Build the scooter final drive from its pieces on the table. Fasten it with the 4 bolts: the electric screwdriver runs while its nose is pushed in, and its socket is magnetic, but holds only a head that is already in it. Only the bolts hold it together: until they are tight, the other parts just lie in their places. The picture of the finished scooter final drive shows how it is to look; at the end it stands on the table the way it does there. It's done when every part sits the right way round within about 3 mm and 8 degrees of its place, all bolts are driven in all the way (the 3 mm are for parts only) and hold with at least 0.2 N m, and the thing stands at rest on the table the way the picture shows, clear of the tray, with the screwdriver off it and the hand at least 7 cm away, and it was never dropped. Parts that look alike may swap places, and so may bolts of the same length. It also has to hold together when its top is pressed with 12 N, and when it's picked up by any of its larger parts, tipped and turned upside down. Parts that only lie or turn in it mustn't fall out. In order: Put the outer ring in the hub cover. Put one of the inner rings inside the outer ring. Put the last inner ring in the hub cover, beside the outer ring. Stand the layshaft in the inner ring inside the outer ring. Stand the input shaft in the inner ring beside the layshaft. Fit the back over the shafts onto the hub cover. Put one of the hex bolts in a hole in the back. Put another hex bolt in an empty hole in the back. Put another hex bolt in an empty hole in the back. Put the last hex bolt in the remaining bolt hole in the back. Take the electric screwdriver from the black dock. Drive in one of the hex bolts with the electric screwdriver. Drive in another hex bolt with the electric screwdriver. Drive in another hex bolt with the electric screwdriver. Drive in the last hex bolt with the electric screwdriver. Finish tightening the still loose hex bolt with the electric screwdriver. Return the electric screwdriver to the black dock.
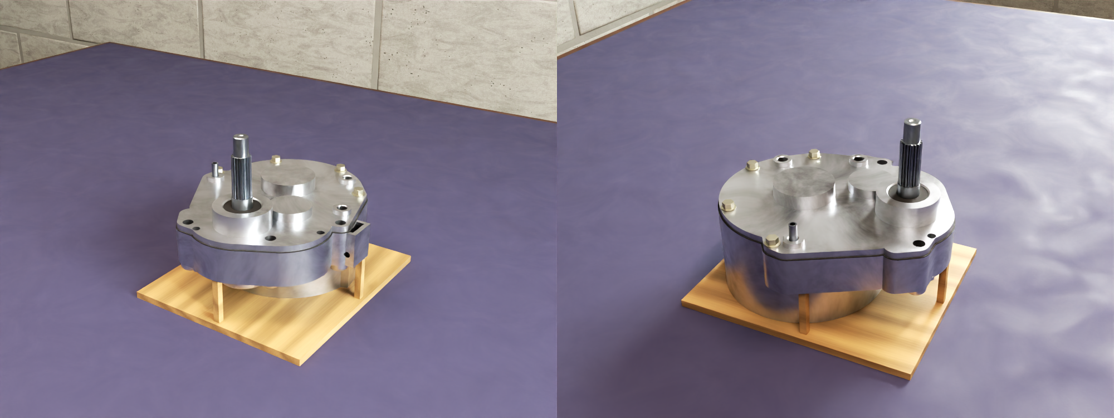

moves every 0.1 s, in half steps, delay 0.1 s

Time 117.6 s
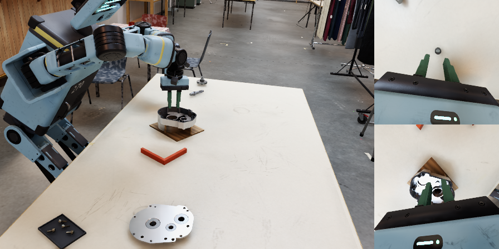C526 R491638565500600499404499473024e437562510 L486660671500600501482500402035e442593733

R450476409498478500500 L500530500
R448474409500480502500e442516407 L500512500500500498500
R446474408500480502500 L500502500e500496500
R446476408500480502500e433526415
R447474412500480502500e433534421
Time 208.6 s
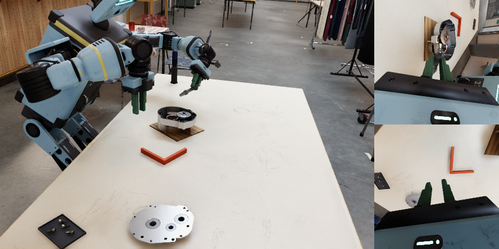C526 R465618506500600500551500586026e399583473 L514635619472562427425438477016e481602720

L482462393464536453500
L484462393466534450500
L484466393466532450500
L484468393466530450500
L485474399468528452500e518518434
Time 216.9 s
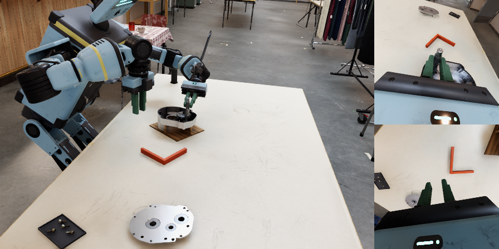C526 R465617506500600500551500586026e399583473 L508641578474545414404500529016e487620693

L499508502
L500508502
L500508500
L500510498
L500508500
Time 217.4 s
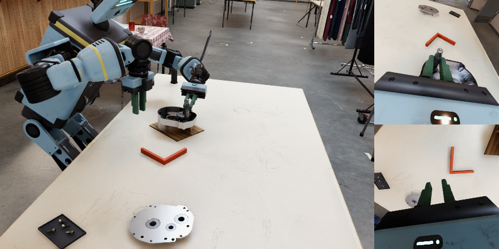C526 R465617506500600500551500586026e399583473 L508643578474545414404500529016e486622693

L499506502
hold
L499500502
L499500502
L497500503
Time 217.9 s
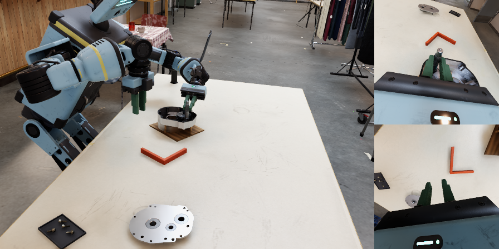C526 R465617506500600500551500586026e399583473 L508644578474544414404500529016e486622694

hold
L500498502
hold
hold
hold
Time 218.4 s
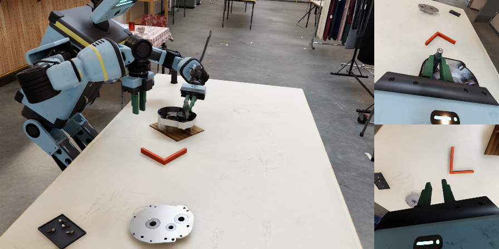C526 R465617506500600500551500586026e399583473 L508644579474544414404500529016e486622694

hold
hold
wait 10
L500500498
L501500496500496500500
L501500496502486500500
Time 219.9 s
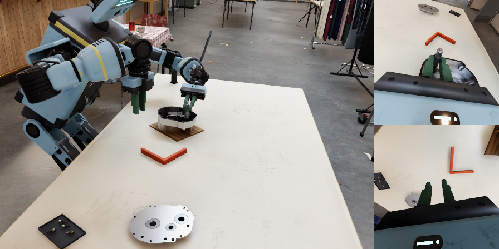C526 R465617506500600500551500586026e399583473 L508644578475545414404500528016e486622694

L502498500502476500500
L500498500500476500500e502478526
L499498502498482500500
L499498502498490500500
hold
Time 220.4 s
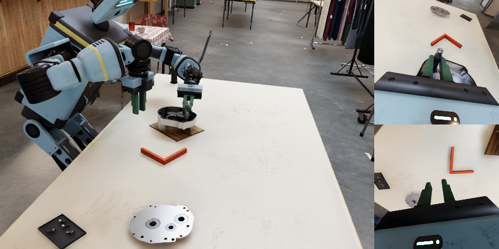C526 R465617506500600500551500586026e399584473 L508644578490545411401500511016e486618700

L499500502
L499500504
hold
hold
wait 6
L498498500
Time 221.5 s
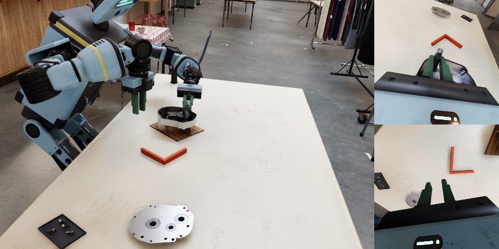C526 R465617506500600500551500586026e399584473 L508644579490545411401500511016e486618700

hold
hold
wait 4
L500500500500500500516
hold
hold
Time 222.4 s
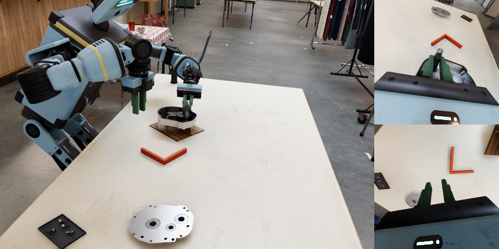C526 R465617506500600500551500586026e399584473 L507644579490545411401500511032e486618700

hold
hold
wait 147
R503502495498506500540 L501496506
R511508487490522502540 L504486519
R517514478482538504540 L507474537
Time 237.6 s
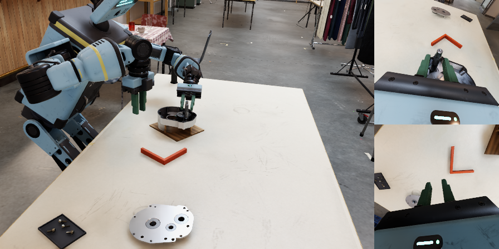C526 R466618505500600498555501584037e400583473 L507643580490545411401500511032e486617702

R522518470478550503536 L505466550502498501500
R525518466475556500500 L502464563506496507500
R525518466473556498500 L501468574514492517500
R525518466472556496500e533490511 L499476584522484526500
R527518465472556492500 L497482593530476534500
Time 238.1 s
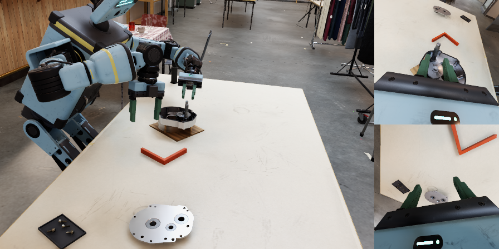C526 R473623495492597476590517541080e409582475 L508634599491552415401488503032e482608716

R527516465469554491500e532484513 L496484597536470539500
R525516466469552489500 L494484600538468539500
R527514465470552484500e531478518 L494482600537466537500
R527516465469552482500 L493484602539462534500e467446545
R524514464467550481500 L491484605538460532500
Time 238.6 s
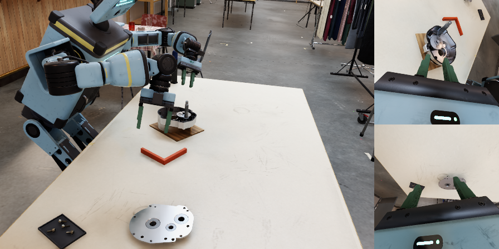C526 R479628487486589457599512492080e418577479 L507630623493573432413462468032e474594730

R525518467466548479500 L493480602537458528500
R525522467466546477500e536500521 L491488603537456528500
R527514467466544475500 L493484604536454524500e464472533
R527512465465544473500 L492484607536452521500
R527514467464542469500 L492480607537450516500
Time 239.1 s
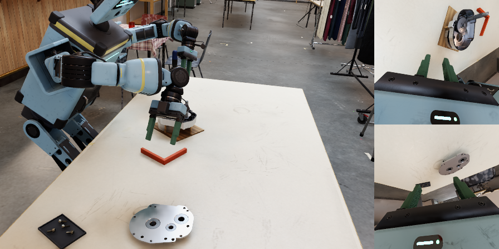C526 R487631477480576438585482451080e428576485 L505625652496590457446462425032e464585740

R523520468464540469500 L491486605537450516500
R525514467464538467500 L493482602536448512500
R525512467461536466500 L494482600535448508500
R528514469461532464500 L494480598534450505500
R530516469460530462500 L495480585529456502500
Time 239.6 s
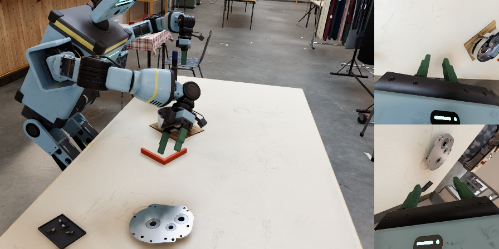C526 R494636467474556421547436439080e438582491 L502620682499599489498489401032e455583747

R530514469460528460500 L496486564521466501500
R530514469462526460500 L499492539515480501500
R527518467462524460500 L500496518508492500500
R522524464462520461500
R513532458468516466500 L502500500
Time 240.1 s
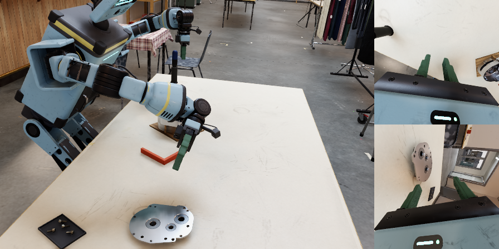C526 R501640459471538412508409459080e447592499 L501618692500600500515500401032e453583748

R507538457476510475500 L502500500500500500500
R500534465487504487500
R497524476
R498512490
hold
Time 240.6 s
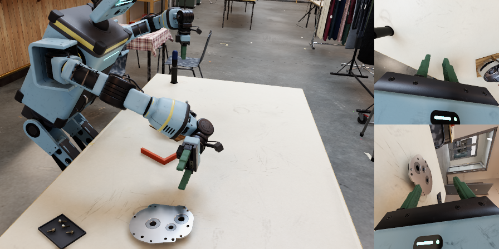C526 R502648450470529409491404473080e449599501 L502618692500600501515501401032e453583748

R500500500
hold
hold
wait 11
R500510498
R499528494
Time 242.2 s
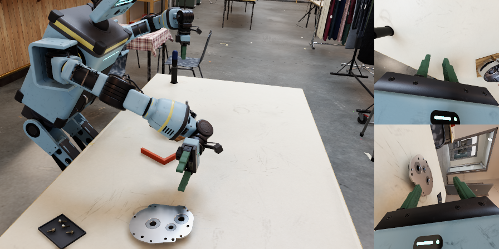C526 R502648450470529409491404473080e449600501 L502618692500600500515501401032e453583748

R498544490
R494550485
R493542477
R488528468
R488516466
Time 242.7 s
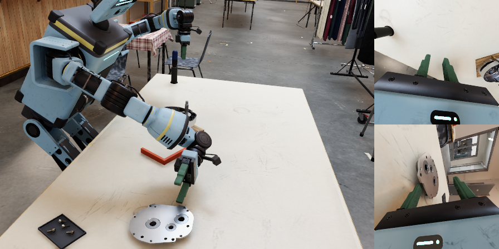C526 R500660445470529409492404473080e449607503 L502618692500600500515501401032e453583748

R488510468
R490508474
R494506481
R498504490
hold
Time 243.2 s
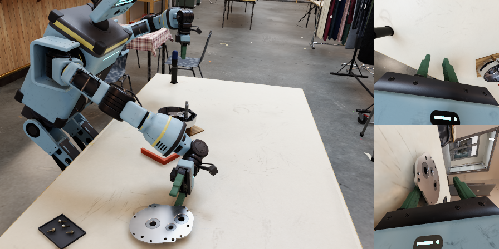C526 R498662439470529409491404473080e448609502 L502618692500600500515501401032e453583748

R500500500
hold
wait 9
R500500500500502500460
R500500500500502500460
R502500500500500500460
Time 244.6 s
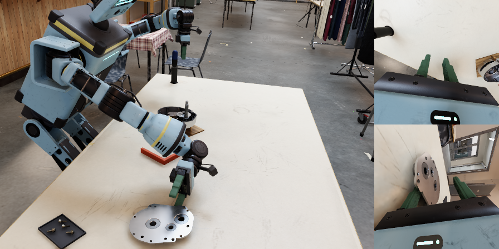C526 R498662439470529409491404472069e448609502 L502618692500600501515501401032e453583748

R500498500500500500460
R500498500500500500460
R500498498500500500467
hold
hold
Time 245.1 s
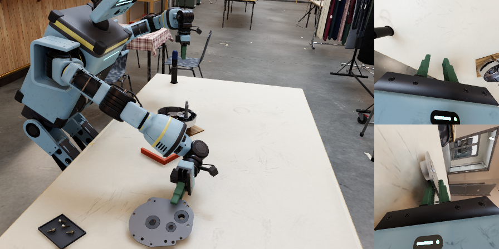C526 R498662439470529409491404472005e448609502 L502618692500600501515501401032e453583748

hold
hold
hold
hold
hold
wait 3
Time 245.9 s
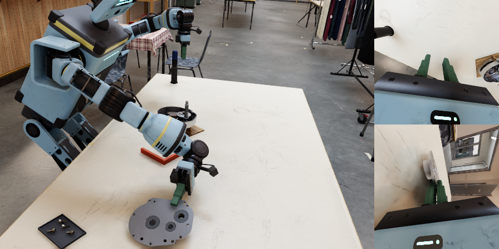C526 R498662438470530410491405471005e448609502 L502618692500600501515501401032e453583748

hold
R498496500498500500500
R497486495509500496500
R493474487523500493500
R491460478535500490500
R492452473542500486500
R491450469544500486500
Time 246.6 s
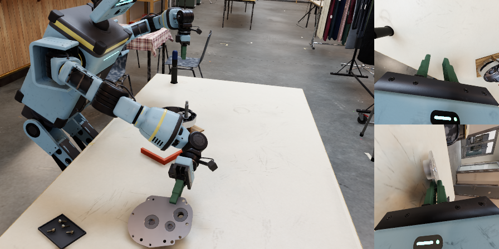C526 R497656435473551418484414452005e440598492 L502618692500600500515501401032e453583748

R491452471540500487500
R492460475531500491500
R494470483521500493500
R496484491
hold
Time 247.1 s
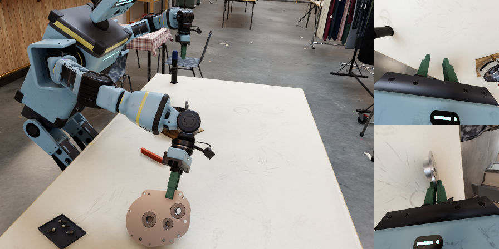C526 R495647429480577439476436427005e434592487 L502618692500600501515501401032e453583748

R500496500
hold
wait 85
R500490500
R500472500500500502500
R500450500
